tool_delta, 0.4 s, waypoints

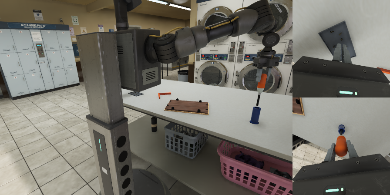R 644 221 862, -1 100 0, 100 1 4, 34. L -136 441 1580, 0 100 0, 100 0 8, 6. Base. Camera 492, -2 32 95, 100 5 0

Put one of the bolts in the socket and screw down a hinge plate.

R500500499500500500490 L499499538501500500510 B500500500
